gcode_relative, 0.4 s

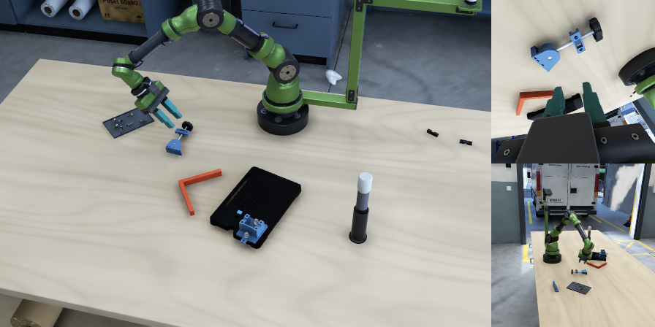R 198 -299 111, 0 60 -80, -93 30 23, 30. Camera 1487 334 1287, -68 -22 -70, -26 97 -5

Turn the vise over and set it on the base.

G91 G1 X-37.0 Y-31.7 Z-26.0 A3.4 B-8.7 C7.9 S29.8
